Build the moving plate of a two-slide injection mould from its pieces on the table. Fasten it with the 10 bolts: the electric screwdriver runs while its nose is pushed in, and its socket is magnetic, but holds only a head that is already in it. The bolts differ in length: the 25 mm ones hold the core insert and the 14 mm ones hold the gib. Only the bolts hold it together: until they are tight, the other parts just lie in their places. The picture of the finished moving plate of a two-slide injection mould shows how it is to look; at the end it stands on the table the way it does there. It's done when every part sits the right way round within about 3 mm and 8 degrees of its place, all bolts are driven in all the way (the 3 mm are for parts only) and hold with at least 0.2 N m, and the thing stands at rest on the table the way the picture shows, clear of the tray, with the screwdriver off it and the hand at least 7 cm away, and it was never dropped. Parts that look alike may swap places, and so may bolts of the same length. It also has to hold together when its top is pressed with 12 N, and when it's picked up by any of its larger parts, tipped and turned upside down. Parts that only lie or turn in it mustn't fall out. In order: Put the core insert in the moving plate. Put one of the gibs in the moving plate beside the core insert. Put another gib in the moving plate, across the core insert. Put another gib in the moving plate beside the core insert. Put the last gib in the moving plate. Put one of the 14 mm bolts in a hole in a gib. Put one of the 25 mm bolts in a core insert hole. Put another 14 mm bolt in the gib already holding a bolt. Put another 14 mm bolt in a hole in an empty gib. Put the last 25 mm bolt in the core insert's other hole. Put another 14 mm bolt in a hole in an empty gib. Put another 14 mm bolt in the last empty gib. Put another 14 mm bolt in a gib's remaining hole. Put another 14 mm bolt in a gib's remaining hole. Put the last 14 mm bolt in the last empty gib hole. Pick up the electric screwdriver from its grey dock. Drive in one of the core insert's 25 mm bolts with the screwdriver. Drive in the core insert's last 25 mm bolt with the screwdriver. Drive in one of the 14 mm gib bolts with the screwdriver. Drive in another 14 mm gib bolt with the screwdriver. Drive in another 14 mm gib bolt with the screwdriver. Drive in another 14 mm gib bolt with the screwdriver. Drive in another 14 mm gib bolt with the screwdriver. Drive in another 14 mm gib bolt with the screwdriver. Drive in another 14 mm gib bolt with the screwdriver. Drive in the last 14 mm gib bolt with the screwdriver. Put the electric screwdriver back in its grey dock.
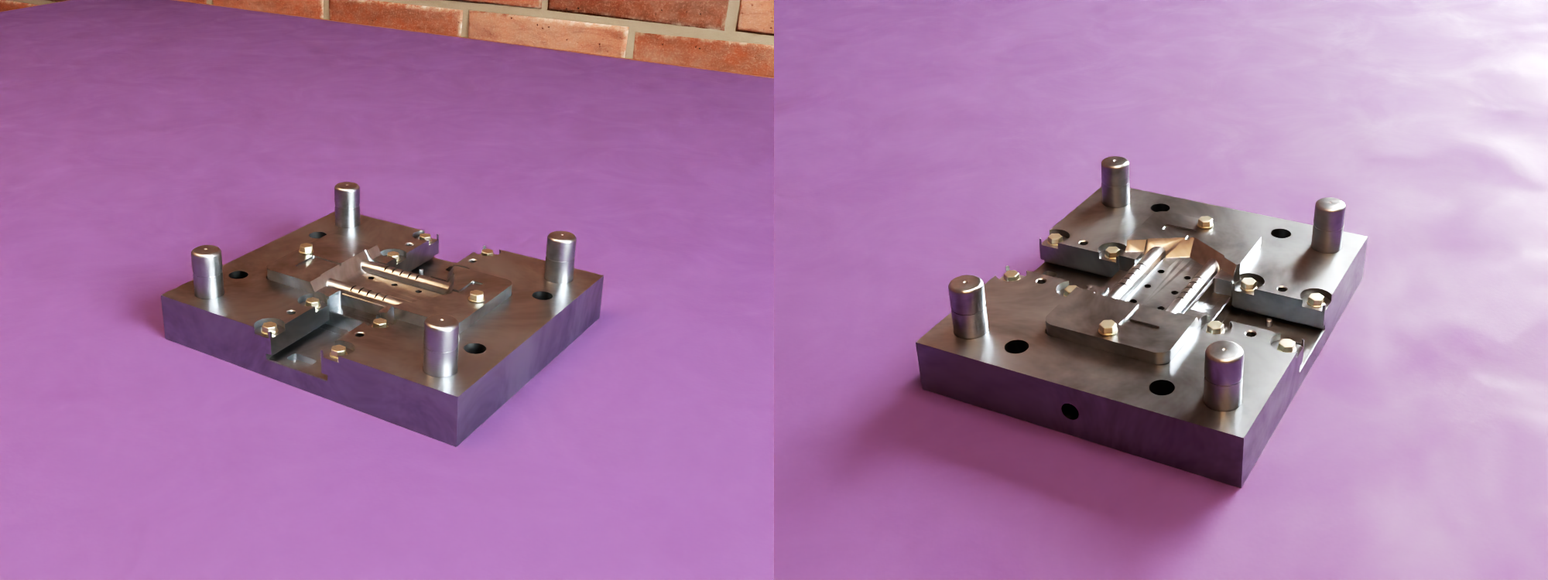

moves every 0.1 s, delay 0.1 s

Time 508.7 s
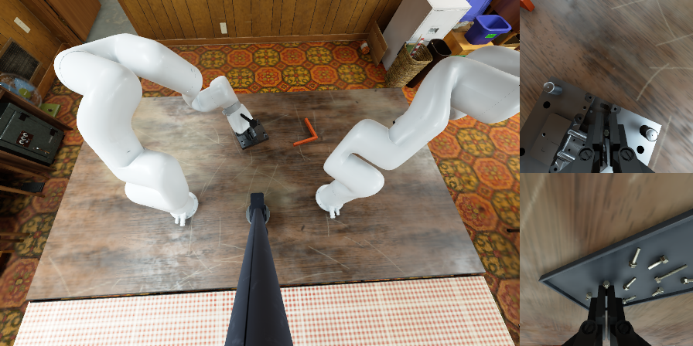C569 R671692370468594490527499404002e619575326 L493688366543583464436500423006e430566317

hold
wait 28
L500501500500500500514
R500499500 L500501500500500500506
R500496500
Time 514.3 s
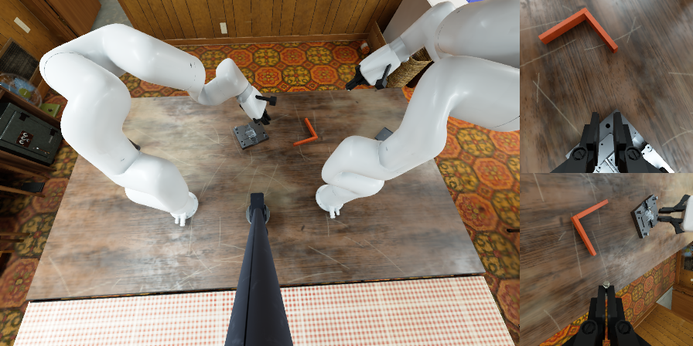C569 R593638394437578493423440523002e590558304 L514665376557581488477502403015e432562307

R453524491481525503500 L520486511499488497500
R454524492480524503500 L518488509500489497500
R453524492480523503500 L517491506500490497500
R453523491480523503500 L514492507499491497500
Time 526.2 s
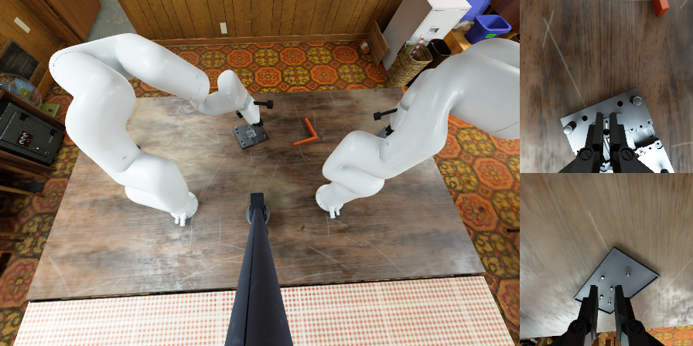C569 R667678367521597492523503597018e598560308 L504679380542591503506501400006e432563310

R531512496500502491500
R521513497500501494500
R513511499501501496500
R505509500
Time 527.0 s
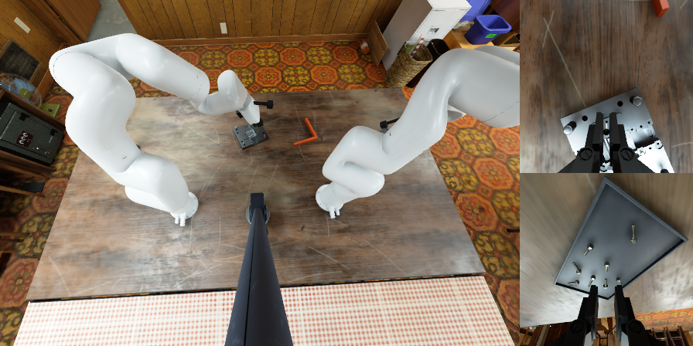C569 R679685365532594492525499597018e603563315 L504679380542591503506501400006e432563310

hold
hold
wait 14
R500500500500500500491
R500501500 L500502500
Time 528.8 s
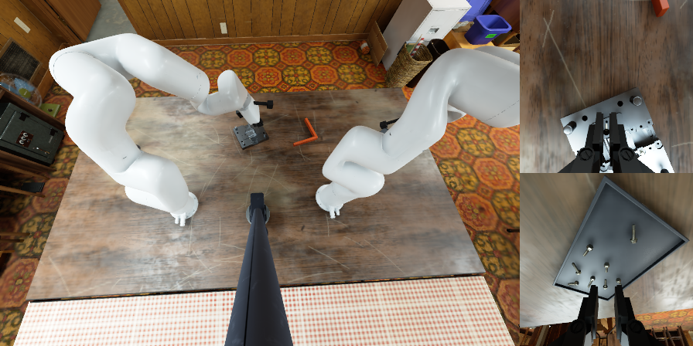C569 R679686365532594492525499597018e603563315 L504679380542591503506501400006e432563310

R500503500 L500503500
R500505500 L500505500
R500506500 L500505500
R500507500 L500505500
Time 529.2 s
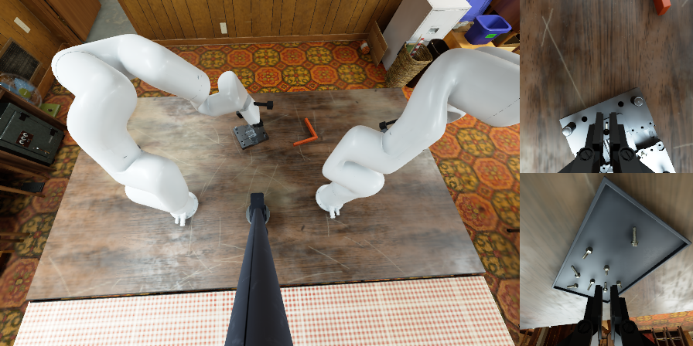C569 R679687365532594492525499597008e604564316 L504681380542591503506500400006e433564311

R500508499
R500507500 L500501501
R500506500 L500501501
R500504500
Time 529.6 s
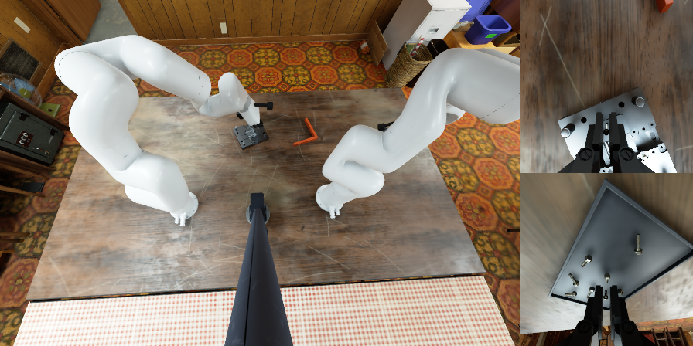C569 R679690365532594492525499597008e605565318 L504681380542591503506500400006e433564312

R500503499 L499501500
R500502500500501500500 L499501499
R500502500500503500500 L499502498
R500501501 L501502498
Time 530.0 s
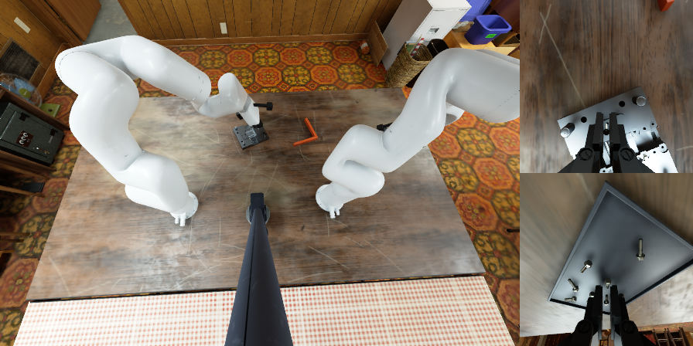C569 R679691365532594492527499596008e605565319 L504682380542591503506501400006e433564312

R500502500500502500500 L502502498
R500503500
L501501500
R500502500 L501500501
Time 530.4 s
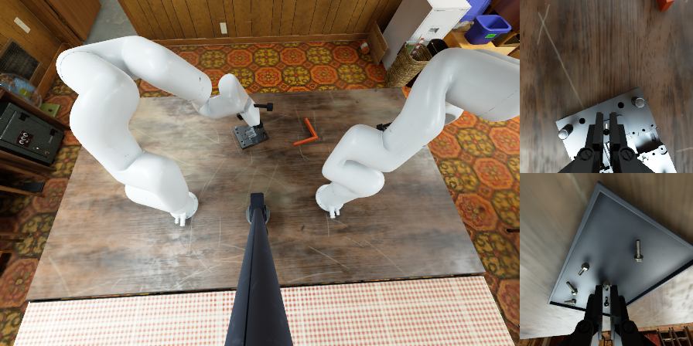C569 R679692365532594491528499596008e605566320 L504682380542591503506501400006e433564312

L500500502
hold
L499501501
hold
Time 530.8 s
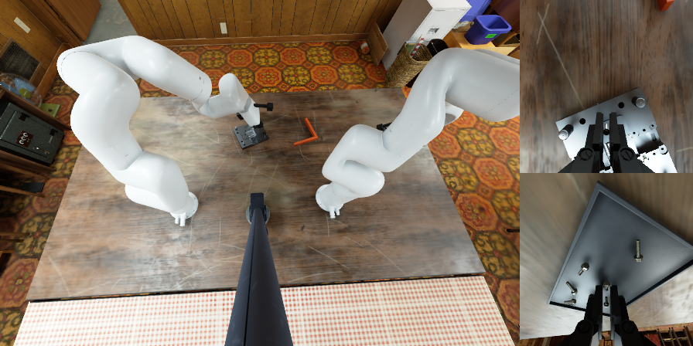C569 R679692365532594491528499596008e605566320 L504682380542591503506500400006e433564313

L500502500
hold
L500501500500500500500
hold
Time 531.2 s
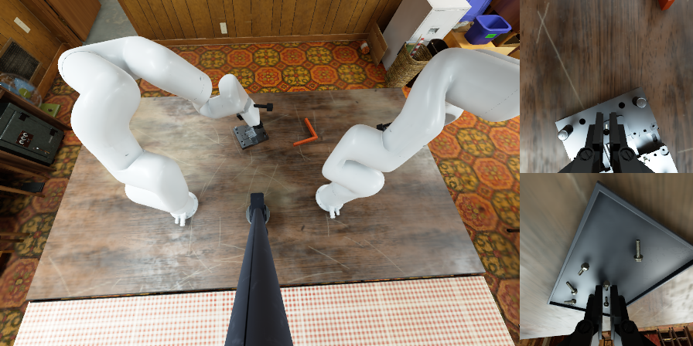C569 R679692365532594491528499596008e605566320 L504683380542591503506500400006e433565313

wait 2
R500502500500500500495
hold
R500501500
R500501500500500500494 L500501500
L500502500
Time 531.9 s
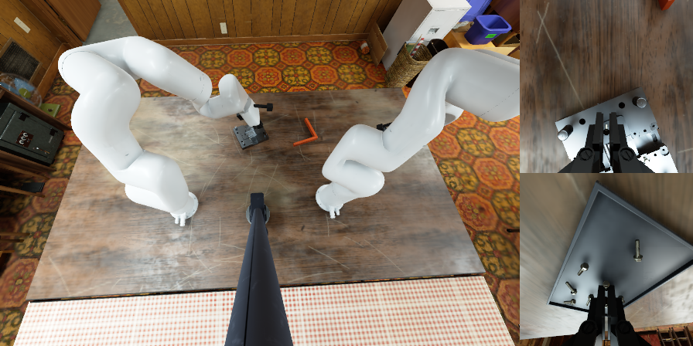C569 R679692365532594491528499596002e605566320 L504683380542591503506500400006e433565313

hold
L500501500
hold
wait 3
Re496500504
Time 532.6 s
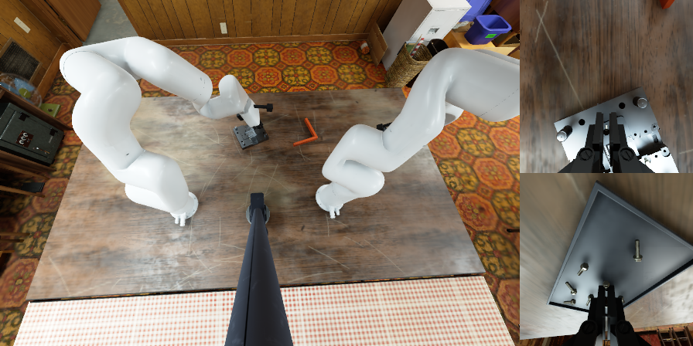C569 R679692365532594491528499596002e605566320 L504684380542591503506500400006e433565313

hold
hold
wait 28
R500499499
R500496500 L500501500
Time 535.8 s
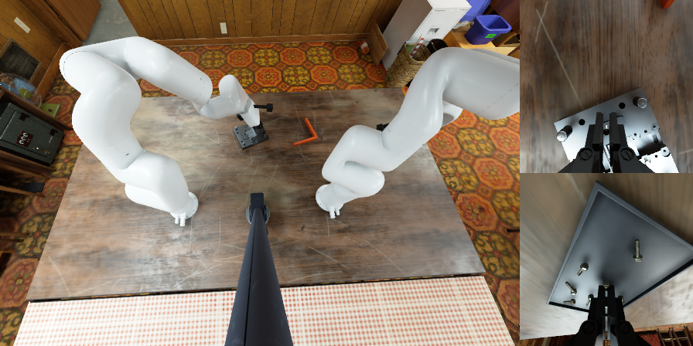C569 R679692365532594491528499596002e604566321 L504684380542591503506500400006e433565313

R499491500 L500502500
R498485501 L500503500
R493482500500499501500 L500503500
R487481502500499503500 L500503500
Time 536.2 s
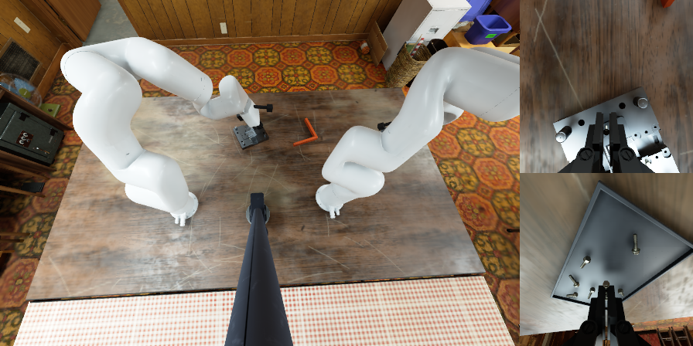C569 R679688365532594491528499596002e602563317 L504685380542591503506500400006e433565314

R478483504499499506500 L500503500
R469486505499498508500
R460490505499498510500 L500502500500500500514
R452493505500498512500 L500501500500500500506
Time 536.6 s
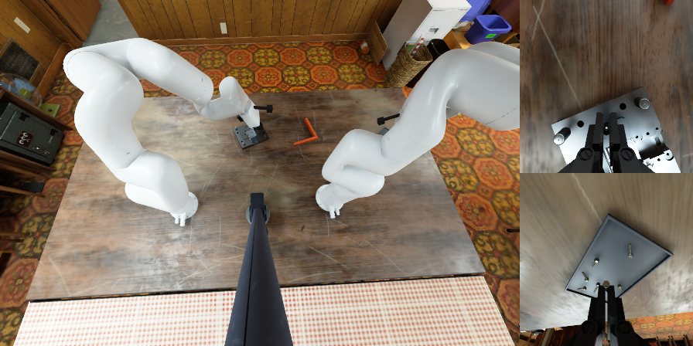C569 R668681367524597492526502597002e597560309 L504686380542591503506500400006e434566315

R448494507500497513500
R447494508500497514500
R447496509500497514500
R447496508500497514500
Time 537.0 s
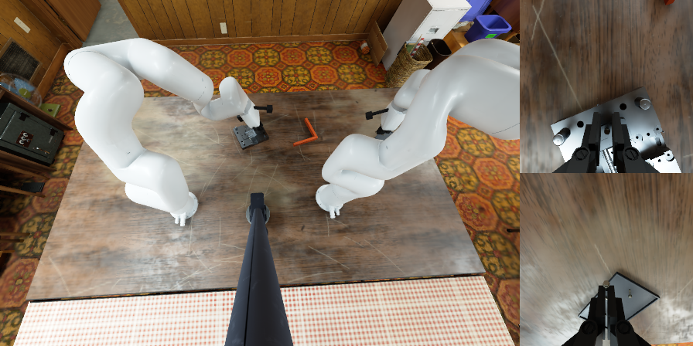C569 R646678370506600493521506598002e592558303 L504686380542591503506500400012e434566315

R447496507500497514500
R447495507501497514500
R449495506501497514500 L500499500
R449494505501497514500 L500497500
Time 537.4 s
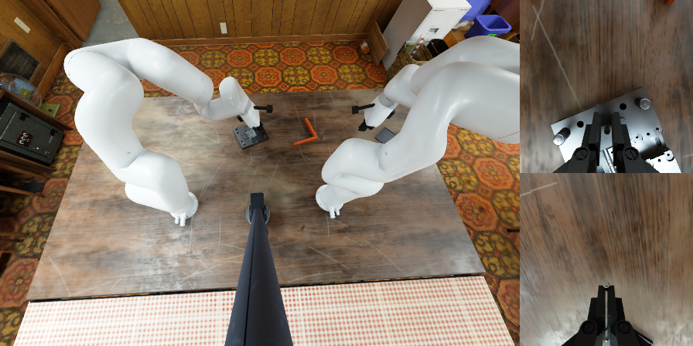C569 R623676373486599493515509598002e589557299 L504686380542591503506500400012e434566315

R449494506501497514500 L501493500
R446493507502497514500 L502489500500500499500
R446493507502497513500 L505485500500500498500
R446493506502498514500 L509482501500500497500
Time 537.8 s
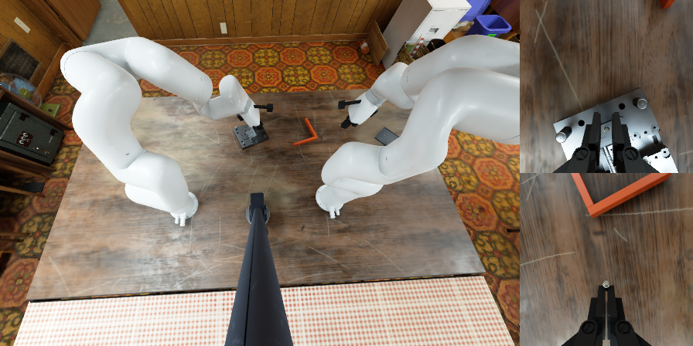C569 R601674375468594494508509599002e587557296 L505682380543590503506500400012e433564312

R447494506502498514500 L514479501500500496503
R447495507502498514500 L517475502500500495500
R446495508502497514500 L521472502500500493500
R447494507502497513500 L523472502500500492500
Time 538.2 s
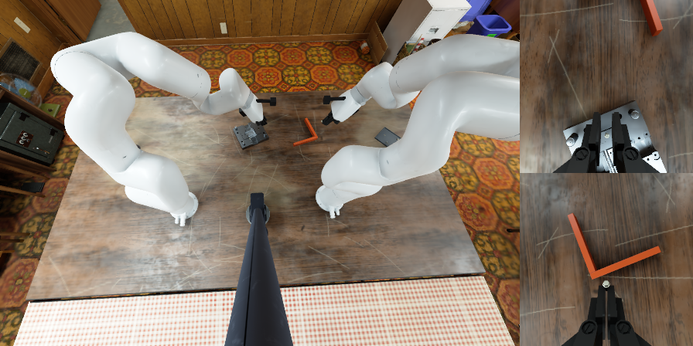C569 R578671378450586494503508600002e586557297 L511673381549587503506500400015e432563309

R448493507503498513500 L524473503500500492500
R448495507503498514500 L526474504501500492500
R451496507503499514500 L523479504501500493500
R451497507503499513500 L520484502500500494500
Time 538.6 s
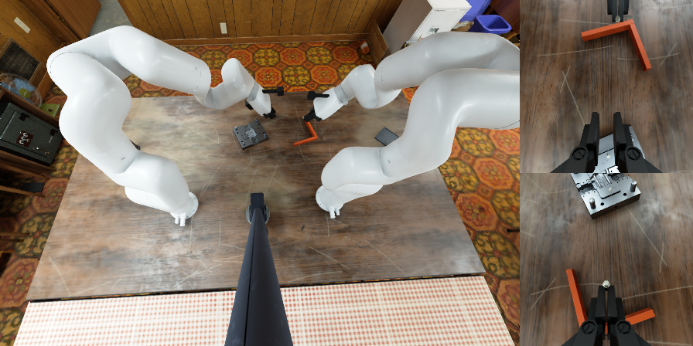C569 R558669380437577495498505600002e585557299 L520663382558582504507500400015e432562308

R456499507503499510500 L514491502500500495500
R462502505502499508500 L510497500500501496500
R470504504502500506500 L506500500
R478506501501500504500 L502502500
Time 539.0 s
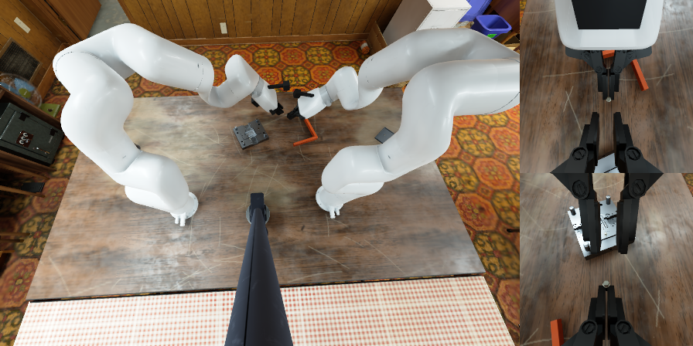C569 R538668383425566496495501600002e583558306 L527658383564577504506500400015e433563310

R487506500 L501504499500500499500
R491506499500500501500 L500505500
R495504499 L499504500
R498502500 L500502500
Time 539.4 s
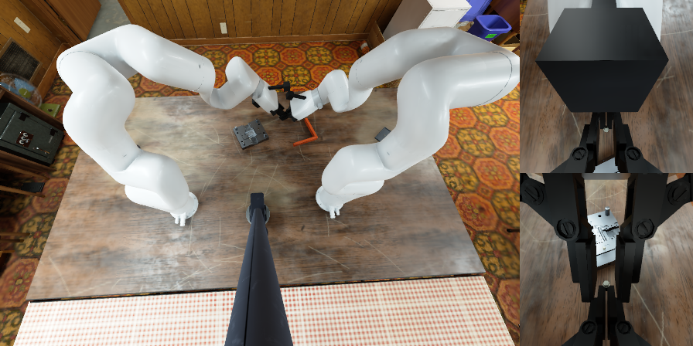C569 R532671383423564496495500600002e582559309 L527660382564576504506500400015e433563311

hold
hold
R500500500
hold
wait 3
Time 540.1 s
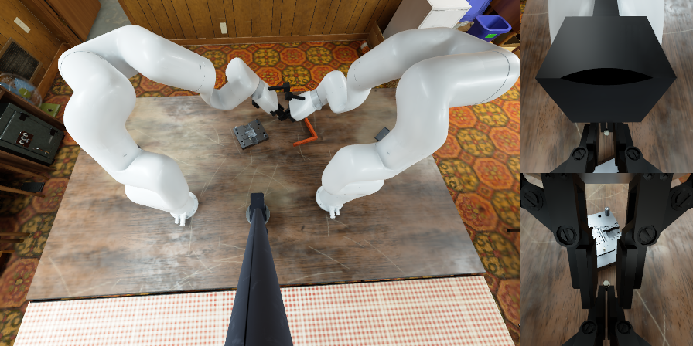C569 R532671383423564496495500600002e582559309 L527660382564576504506500400015e433564311

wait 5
L500501500500500500496
L500504500
L500507500
L499509500
L499508500
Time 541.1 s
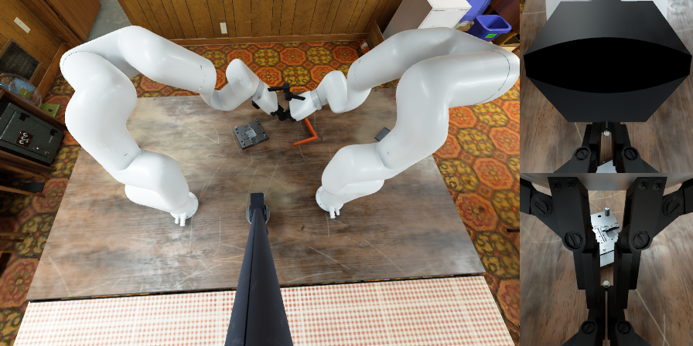C569 R532671383423564496495500600002e582559309 L527662382565576504506500400011e433564312

L499508500
L500505500
L499504500
hold
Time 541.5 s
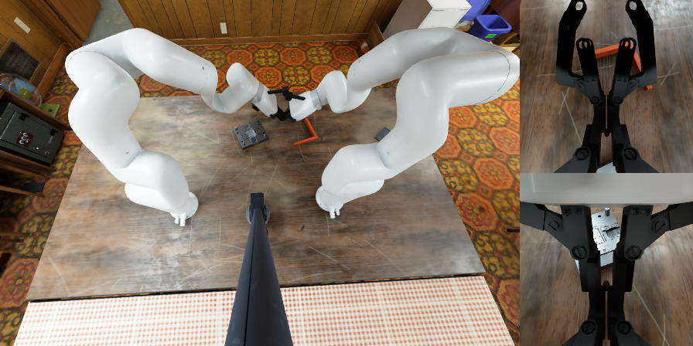C569 R532671383423564496495500600002e582559309 L527665382565576504506500400011e433565314

L500502500
hold
L500501500
L500501500
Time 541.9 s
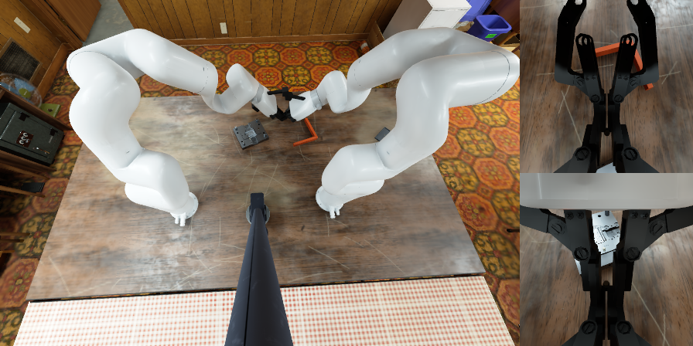C569 R532671383423564497496500600002e582559309 L527665382565576504506500400011e433565314

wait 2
L500502500
L500502500500500500489
hold
L500501500
hold
L500500500
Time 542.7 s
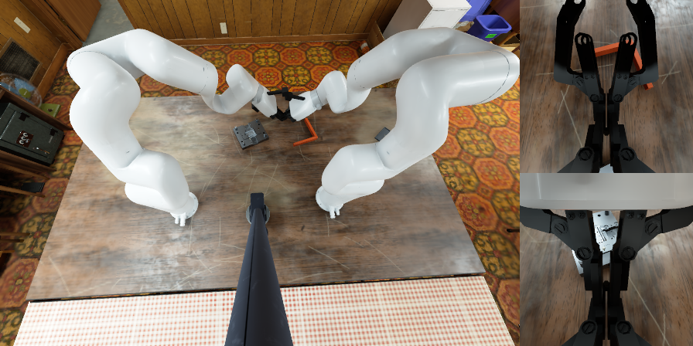C569 R532671383423564497496500600002e582559309 L527666382565576504506500400006e433565314

hold
hold
hold
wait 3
Le491502508
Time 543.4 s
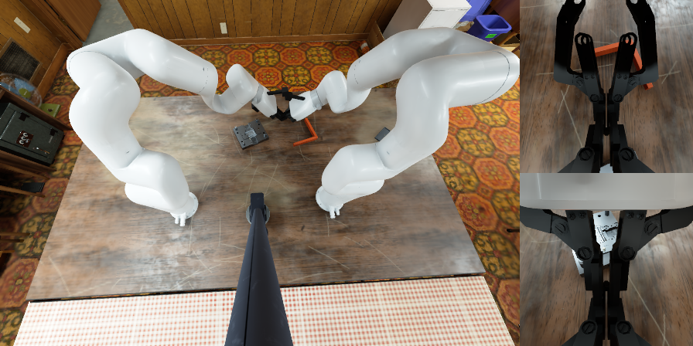C569 R532671383423564497496500600002e582559309 L527666382564576504506500400006e433565314

hold
L500501500
hold
hold
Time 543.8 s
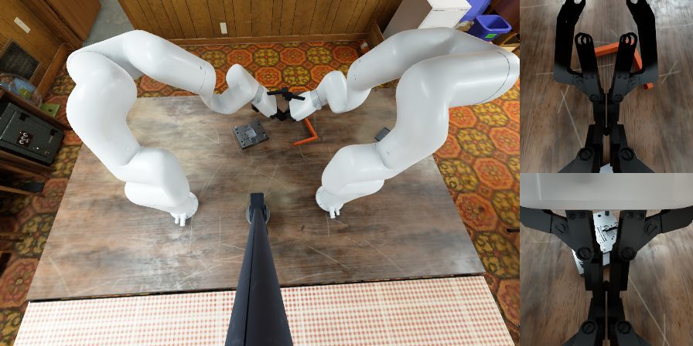C569 R532671383423564497496500600002e582559309 L527666382565576504506500400006e431566316

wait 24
R500500500500500500514
R500500500500500500503
hold
L500499500
R502499500 L500498500
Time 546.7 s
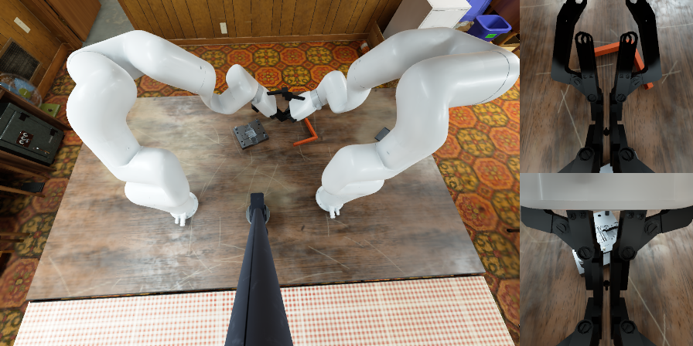C569 R532671383423564497495500600008e582559309 L527666382565576504506500400006e431566316

R505497500 L498497500
R509495501 L496495500
R513491501 L495495499
R518486501 L494496498
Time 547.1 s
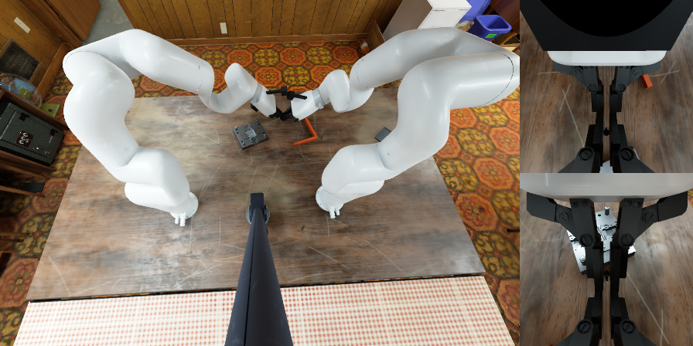C569 R535669383423564497496500600008e583558307 L525664382565576504506500400006e430565314

R525484502503498500500 L490500495500500502500
R530484505505495499510 L486502492
R536487510509492498500 L480508486499500504500
R540491513513488498500 L475514482499500505500
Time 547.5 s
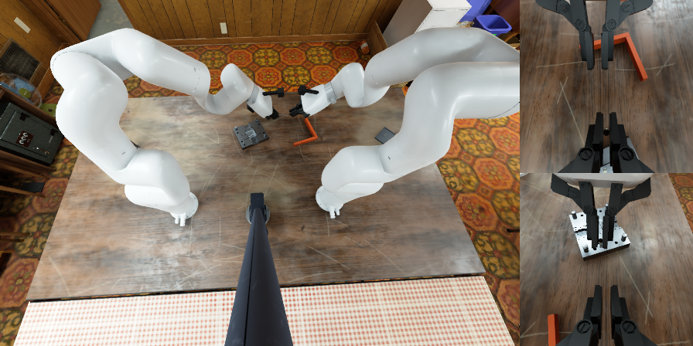C569 R547662385424565497489492599017e585557303 L519665379562578504506500400006e429562309

R546498517517484497500 L470517477500500506500
R548503521521481496500 L466520473500500507500
R547507522522479496500 L468519475500500507500
R550508523522478495500 L469521475499500507500
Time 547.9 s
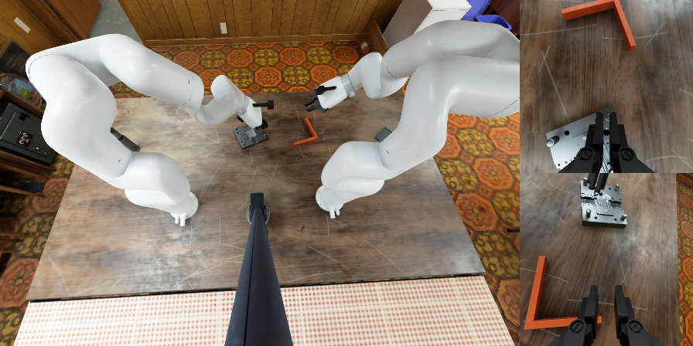C569 R567663393428570497463465586018e588559310 L506673368554584504506500400006e428559300

R549507524522477495500 L475519480499500506500
R548508523522477495500 L481517484499500504500
R551509523522477495500 L488514489500500503500
R550507521520477495500 L493512494500500502500
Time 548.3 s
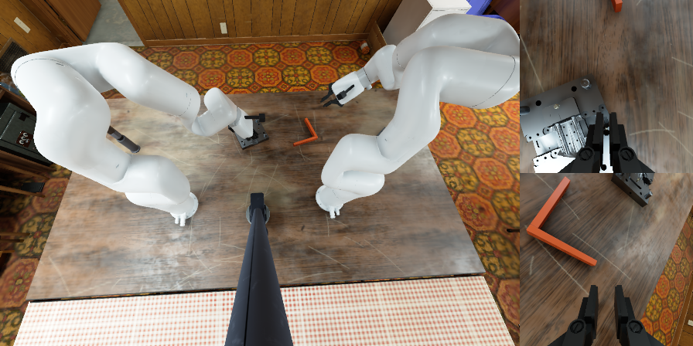C569 R588666404435576498435445553018e593563321 L497680361549587503507500400006e428558297

R549508519520476495500 L497510497
R548508517520475495500 L498508498
R545508509519475495500 L500504500
R544507502519474495500 L500503500
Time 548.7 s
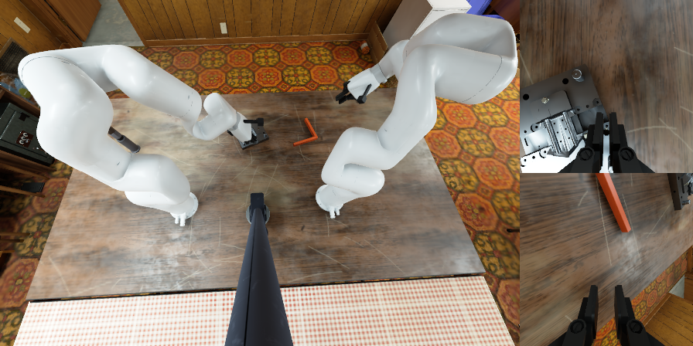C569 R609669410441581498420441509018e599568329 L496684360548588503506500400006e428559300

R541508491519474495500
R539508482519474494500
R538508476518474494500
R537508474517473494500
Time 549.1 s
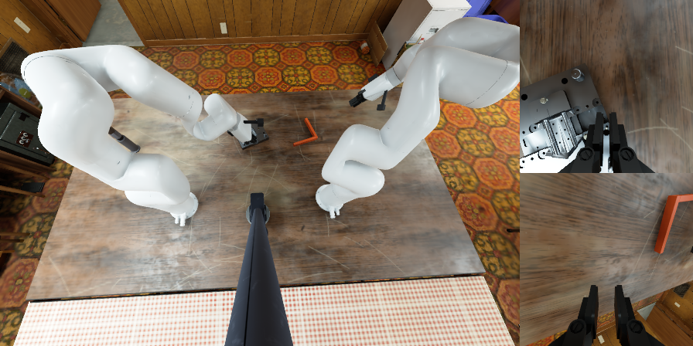C569 R626673404448585500421452462018e603569327 L496684360548588503506500400006e429559300

R540507471516472494500
R540506470516472494500
R538507470515472494500
R538507471515471494500
